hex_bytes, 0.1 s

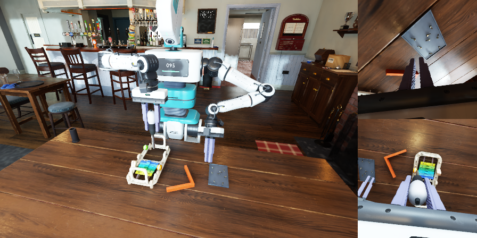R -109 352 626, 0 100 0, -98 0 21, 34. L 155 572 684, -8 85 -52, 75 -29 -60, 11. Base. Camera 644, 0 45 89, 100 -1 0

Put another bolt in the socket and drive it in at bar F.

800800800800800800CF38678E18267FB827621EAC800800800
